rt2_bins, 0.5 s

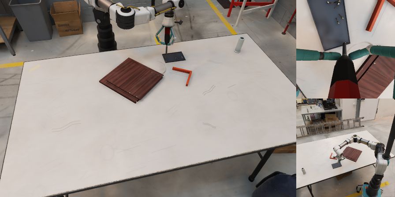R 574 -157 852, 10 -34 -93, -14 -94 33, 18, tips 0 -16 167, 13 6 166, -14 7 166. Base. Camera 903 -1390 1783, -23 61 -76, 93 36 1

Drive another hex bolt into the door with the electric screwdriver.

0 118 150 113 81 60 79 251 128 128 128 128 128 128 128 128 129 128 128 128
